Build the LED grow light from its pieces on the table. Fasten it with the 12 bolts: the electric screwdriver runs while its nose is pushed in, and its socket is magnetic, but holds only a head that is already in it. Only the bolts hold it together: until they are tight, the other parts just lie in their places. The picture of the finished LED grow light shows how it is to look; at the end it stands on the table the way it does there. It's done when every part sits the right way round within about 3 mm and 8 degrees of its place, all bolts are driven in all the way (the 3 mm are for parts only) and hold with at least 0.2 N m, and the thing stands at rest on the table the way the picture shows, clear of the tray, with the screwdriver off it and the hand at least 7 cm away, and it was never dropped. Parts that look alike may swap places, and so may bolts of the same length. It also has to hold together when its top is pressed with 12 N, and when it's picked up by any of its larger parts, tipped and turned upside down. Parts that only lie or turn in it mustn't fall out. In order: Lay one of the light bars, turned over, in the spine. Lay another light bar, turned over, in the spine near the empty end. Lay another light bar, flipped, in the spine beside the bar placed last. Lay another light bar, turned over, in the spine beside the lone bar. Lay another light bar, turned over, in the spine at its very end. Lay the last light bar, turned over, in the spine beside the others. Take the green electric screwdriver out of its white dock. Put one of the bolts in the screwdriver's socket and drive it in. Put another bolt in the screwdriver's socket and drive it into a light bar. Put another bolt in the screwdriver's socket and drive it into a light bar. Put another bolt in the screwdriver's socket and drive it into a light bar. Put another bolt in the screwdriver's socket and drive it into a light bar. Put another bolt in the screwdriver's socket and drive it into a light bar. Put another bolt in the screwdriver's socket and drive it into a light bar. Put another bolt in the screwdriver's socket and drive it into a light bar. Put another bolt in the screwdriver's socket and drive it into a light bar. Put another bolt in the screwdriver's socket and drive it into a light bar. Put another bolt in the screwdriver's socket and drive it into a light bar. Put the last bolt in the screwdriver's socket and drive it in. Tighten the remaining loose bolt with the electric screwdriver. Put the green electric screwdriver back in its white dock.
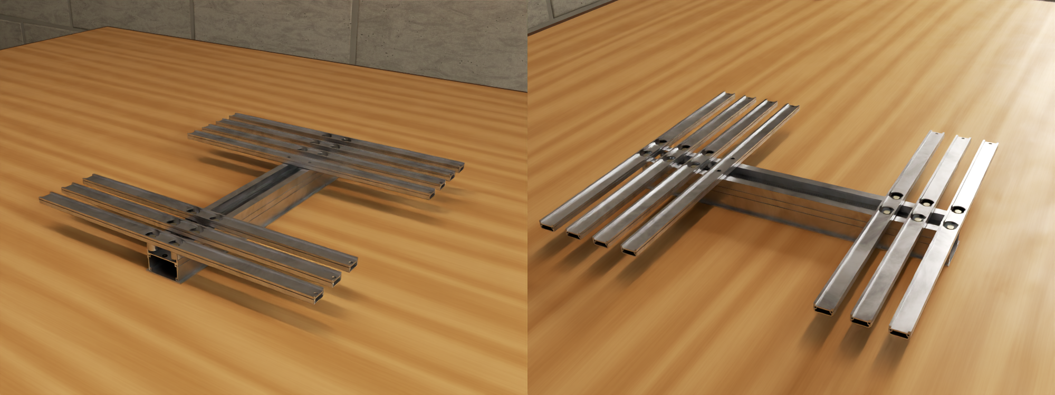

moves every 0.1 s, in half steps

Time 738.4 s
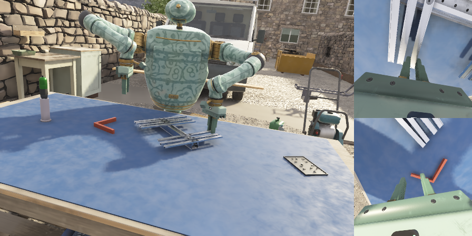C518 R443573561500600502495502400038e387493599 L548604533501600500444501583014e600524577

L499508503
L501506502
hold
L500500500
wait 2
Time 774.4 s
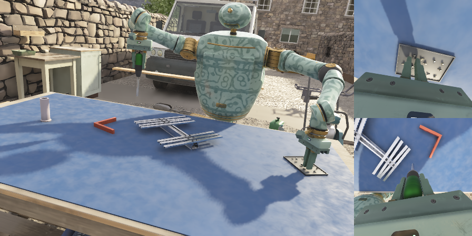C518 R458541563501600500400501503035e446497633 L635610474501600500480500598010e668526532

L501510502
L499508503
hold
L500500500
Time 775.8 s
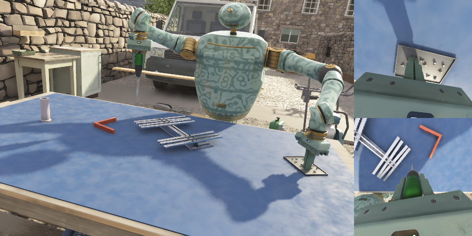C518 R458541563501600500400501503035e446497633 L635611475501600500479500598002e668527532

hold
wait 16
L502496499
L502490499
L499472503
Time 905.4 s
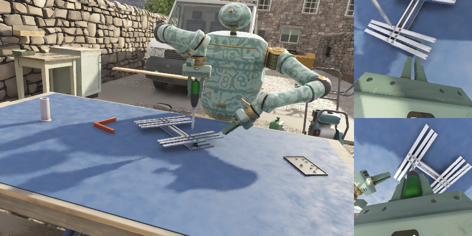C518 R525560513505600496402505518035e484501576 L563596512438576517563535570009e661539531

R510532494497500499500 L614506469473526474500
R502526499 L613506471475526473500
R500516500 L615506470478528472500
R501506502 L616506472480528469500
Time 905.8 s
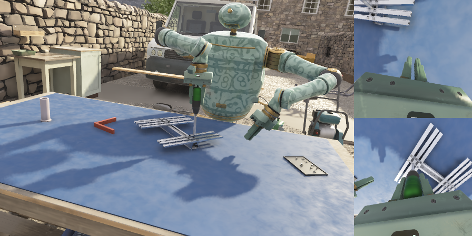C518 R526566512505600495402506518035e485505575 L587598506456589512580533550009e671531534

R501500502 L615506470480528469500
L614506469480530471500
L616506468482530470500
L617504470486530469500
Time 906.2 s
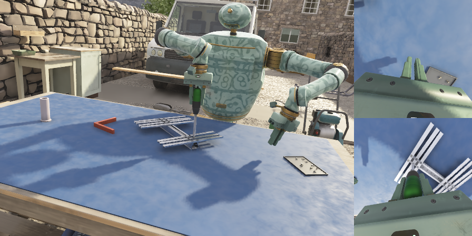C518 R526567512505600495402506518035e485505575 L612599499477597505594520527009e678525538

L613504471488530468500
L599510474489528472500
L579518478492522479500e507490506
L552528484494514485500
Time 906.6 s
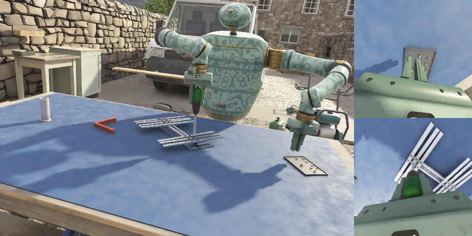C518 R526567512505600495402506518035e485505575 L631601494495600500599505509009e682522541

L525536492
L510534498500502496500
L502520499
L501508502
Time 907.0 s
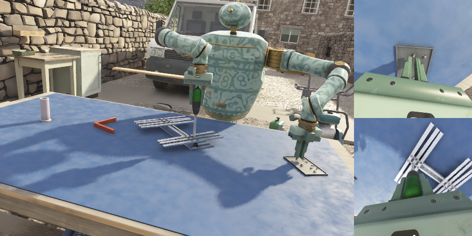C518 R526567512505600495402506518035e485504575 L636608492500600500600500504009e681524540

hold
hold
hold
hold
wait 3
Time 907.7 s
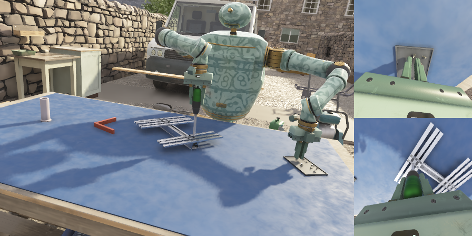C518 R526567512505600495402506518035e485504575 L636609492500600499600500504009e681524540

hold
hold
hold
hold
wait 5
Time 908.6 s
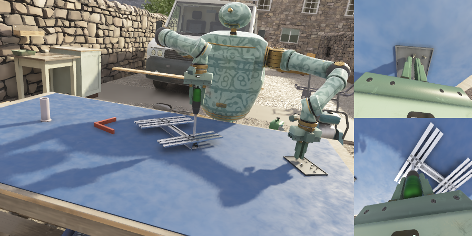C518 R526567512505600495402506518035e485504575 L636609492500600499600500504009e681524540

hold
hold
hold
hold
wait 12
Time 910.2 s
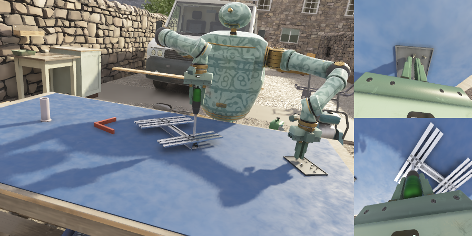C518 R526567512505600495402506518035e485504575 L636609492500600499600500504009e681524540

hold
hold
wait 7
R501500502
R501506502 L500500500
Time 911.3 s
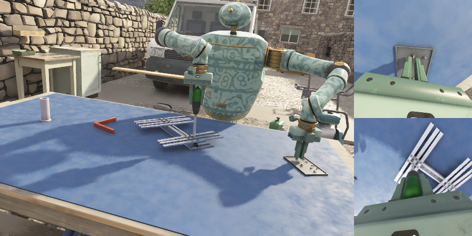C518 R526567512505600495402506518035e485505575 L636609492500600499600500504009e681524540

R501508502 L500502500
R500504500503500501500 L501506502
L501508502
R503498501 L501510502
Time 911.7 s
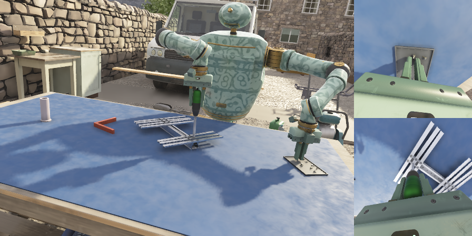C518 R526568512505600496402506518035e486505574 L636610492500600499600500504009e680525539

R503500501 L501508502
R502500499501500502500
hold
R503498501
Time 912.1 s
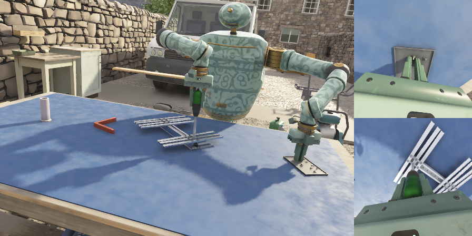C518 R526569512504600496402505518035e487506574 L636611492500600500600500504009e680525539

L500500500498500501503
R501500502501500502500 L500500500498500501503
R503500501503500501500 L501498502500500500494
hold
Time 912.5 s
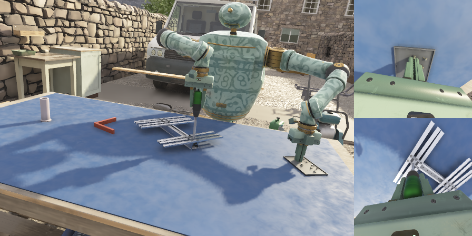C518 R527569512503600497402504518035e488506574 L636611492500600499600500504003e680525539

L499498503500500500495
hold
R499498498501500502500
R499498496
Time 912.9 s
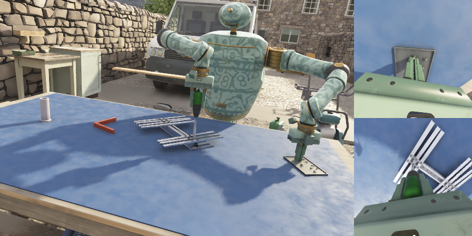C518 R527569511503600498402503518035e488506573 L636611492500600499600500504002e680525539

R501498497
R504498499501500502500
R506498500
R503498501
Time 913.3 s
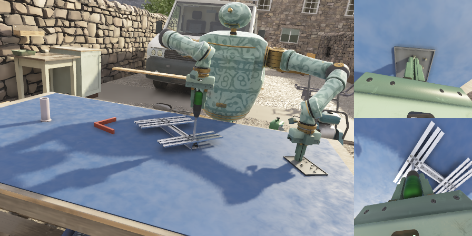C518 R527569511502600499402502518035e490506572 L636611492500600499600500504002e680525539

R501498502500500500500
R499500503502500499500
R500500500
hold
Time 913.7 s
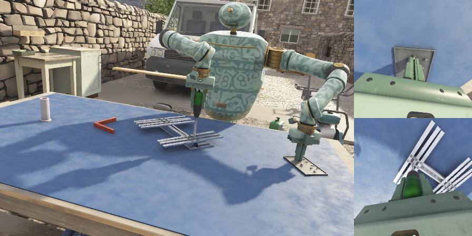C518 R527570511502600500402502519035e491506572 L636611492500600499600500504002e680525539

hold
hold
hold
hold
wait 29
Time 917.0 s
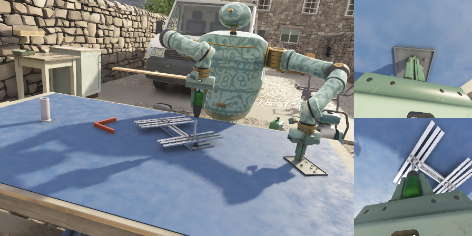C518 R527570511502600500402502518035e491506572 L636611492500600499600500504002e680525539

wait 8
L500498500
R501502502 L500492500
R501504502 L501480502
R500508500 L499460503
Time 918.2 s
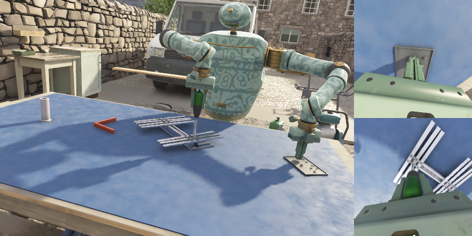C518 R527570511502600499402502519035e491506572 L636609492500600499600500504002e681525540

R500510500500500500500 L488446502501496504500
L467442502502486510500
L441452503504476516500
L412470506505466524500
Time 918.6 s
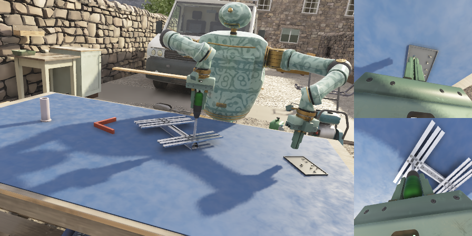C518 R528570511501600499402501519035e491506572 L627597493491600500598509517002e682521540

L391486508508458531500
L381496509513454534500
R500506500 L381500509516454535500
L381502509517454534500
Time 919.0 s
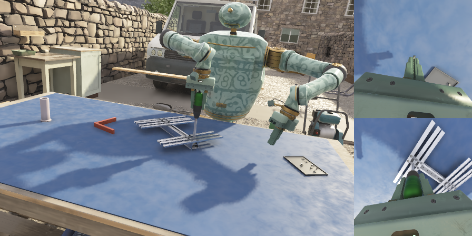C518 R528570511501600500402501519035e491506572 L602597495468595503582527550002e675526536

L381502509520454535500e465530481
L381500509522456534500
L381500509524458534500
R498500501 L381496508528460534500
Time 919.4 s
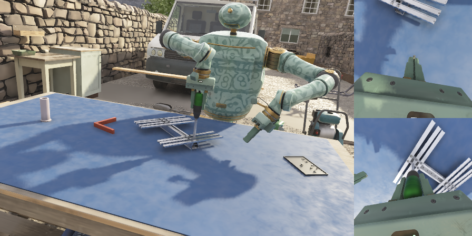C518 R528570511501600500402501519035e491507572 L580597497448585504558532575002e667533532

R501498502 L383496507530460533500
L383498509532462533500
L384498511535464534500
L384498511536466533500
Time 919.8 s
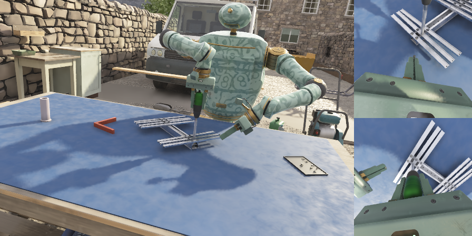C518 R528570511501600500402501519035e491506572 L552596499426567507525519595002e655544530

L390498510538470531500
L403500510534476526500
L424506508524482518500
L449512507513490510500
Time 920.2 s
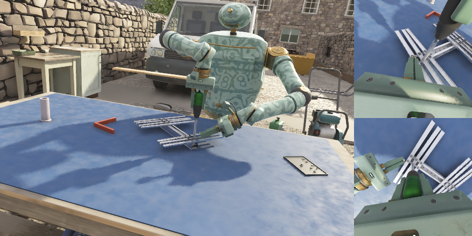C518 R528570511501600500402501519035e491506572 L534596501416553508510501600002e641553532

L465516509505496507500
L474516510
L479514508
L487510505
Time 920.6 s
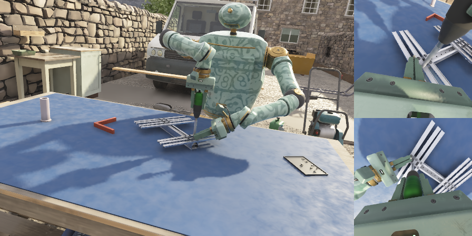C518 R528570511501600499402501519035e491506572 L528600503414551507508499600002e636557533

L493506503
L498506501
L501508502
L501508502
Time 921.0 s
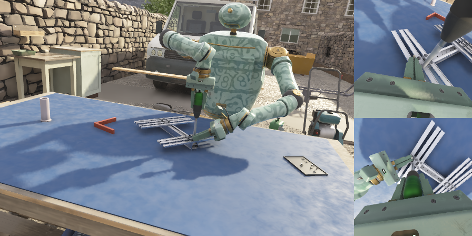C518 R528570511501600499402501519035e491506572 L527601503414551507508499600002e635558534

L501506502
hold
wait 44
R500500500
R500496500
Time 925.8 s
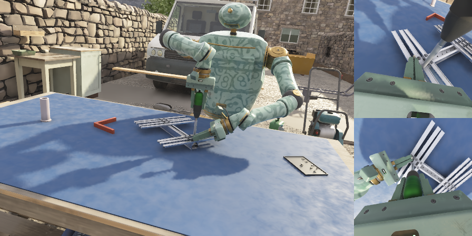C518 R528570511501600499402501519035e491506572 L527601503414550507508499600002e635558534

R500492500
R500488500
R500482500
R500482500
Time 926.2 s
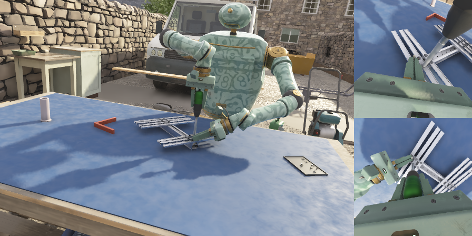C518 R528568511502600500402502518035e491505572 L527601503414550507508499600002e635558534

R500476500
R500460500
R498450501
R498448501499500498500 L501502502
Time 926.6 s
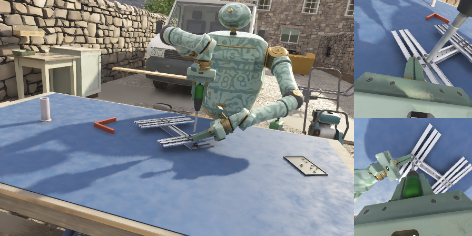C518 R527561511502600499402502518035e491501573 L527601503414550507508499600002e635558534

R489462500495500493500 L501498502
R471480496489502483500 L501488502
R454496497484502474500 L498482501
R445506496481502469500 L498484501
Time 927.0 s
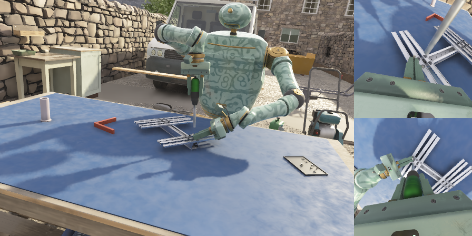C518 R523556510510599494402511519035e482501578 L527600503414551507508499600002e635557533

R451510495482502470500
R471516498488502479500
R491516499494500490500
R500512500499500496500
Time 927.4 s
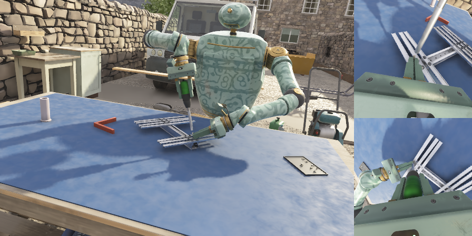C518 R515560509528595483406530518035e470509584 L527599503414551507508499600002e635556533

L501496502
R501500502
hold
hold
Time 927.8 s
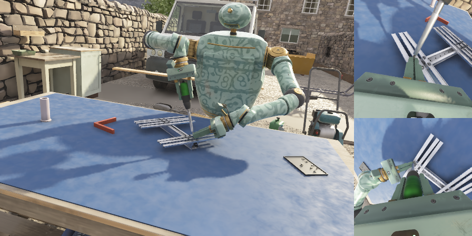C518 R515561509528594483407531518035e470509584 L527598503414551507508499600002e636556533

hold
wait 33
R501496504501510497500
R504498505505526496500
R503500503506524498500
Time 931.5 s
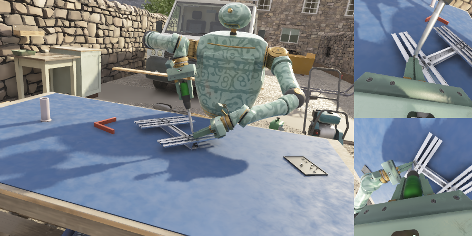C518 R515561509528594482409532526035e470509584 L527598503414551507508499600002e636556533

R504502500504510499500
R503502501
hold
R501498502
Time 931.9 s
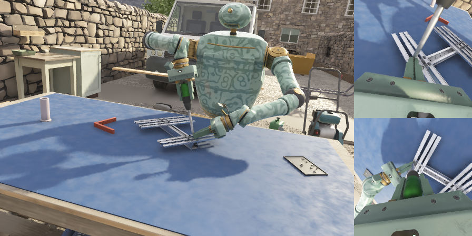C518 R516562509528594482411532531035e470510584 L527598503414551507508499600002e636556533

R500498500
R502498499
R502498499
R500498496503500501500
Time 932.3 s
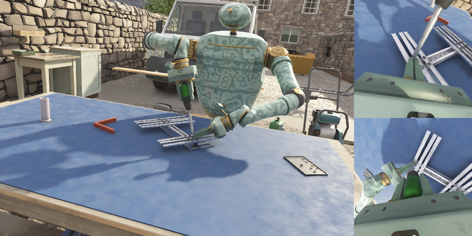C518 R516562509528594482411532531035e471510583 L527599503414551507508499600002e636556533

R499496492509498501500
R501496487511498502500
R503496486511496502500 L502498499
R504496488511496502500
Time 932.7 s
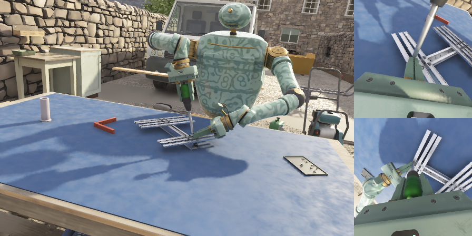C518 R516562506528596490410529532035e477509579 L527599503414551507508499600001e636556533

R502496489511498500500
R502496493507500502500
R502496499503500501500
hold
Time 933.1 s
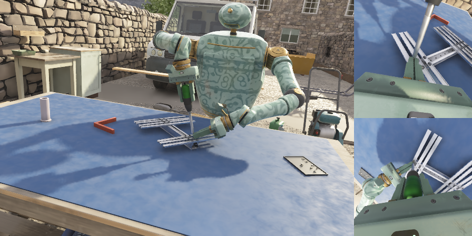C518 R516562504527596496409527532035e483509575 L527598503414551507508499600002e636556533

hold
hold
hold
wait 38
L501500502500498500515
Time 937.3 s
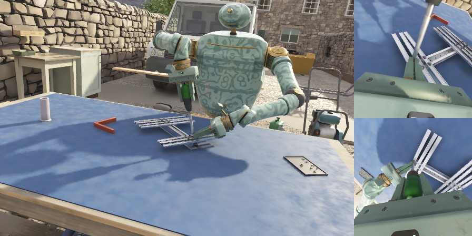C518 R516562504527596496409527532035e483509575 L527598503414551507508499600002e636556533

L501500502500498500508
hold
hold
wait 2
L503496501
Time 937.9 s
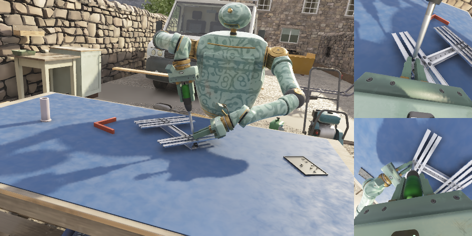C518 R516562504527596496409527532035e483509575 L527599503414551507507499600009e636556533

R499494503 L506494500500500500505
R499488503 L515490501
R497482503 L526484501499500498497
R500482504499500503500 L540484497500500496500
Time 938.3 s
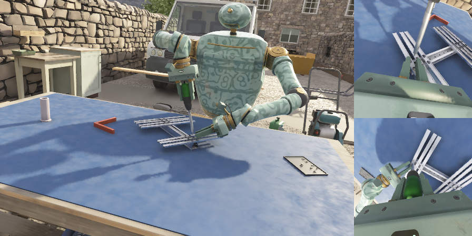C518 R516560504527596496409527532035e483508576 L530597503414551506507499600013e639555532

R504486509499500509500 L553490492503500490500
R511492513498500516500 L568496487507496484500
R518496519498500522500 L588500479508494477500
R521504522499500524500 L603506477508492471500
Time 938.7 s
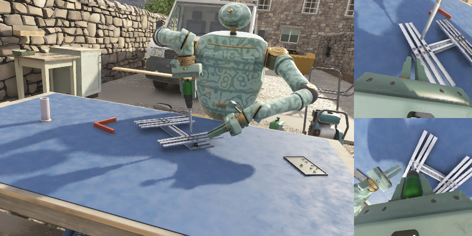C518 R518559507516599495407517532035e483504576 L545596499420560506504494600011e649549531

R518512519499500520500 L610506474509490469500
R511522511501500513500 L611506476509490467500
R505528507 L613506476509490467500e546448502
R503526503 L615506475509488467500
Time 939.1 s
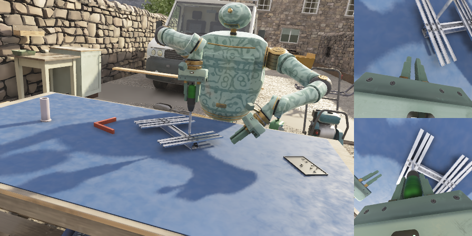C518 R520564509505600495406507532035e485504575 L568597494436577505494489599011e661538531

R501516502 L617504474509488467500
R501506502 L613506476507488467500
L614504473504486466500
L614504473504486466500
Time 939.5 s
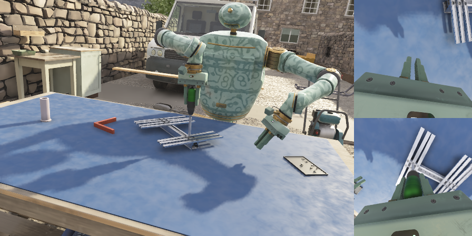C518 R521566509506600495406507532035e485505575 L592598488455589503481487597011e669531533

L614502473504486466500
L614502473504486466500
L616502472502484467500
L617502474500484468500
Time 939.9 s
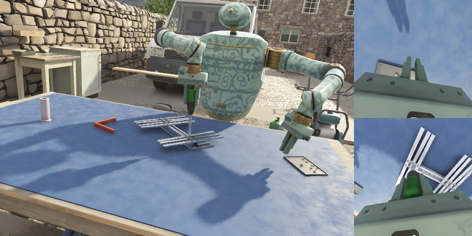C518 R520566509506600495406507532035e485505575 L616599482477597502468490594011e674526535

L615502475500486468500
L603506477499488470500
L579516482499490475500
L555528487500492483500
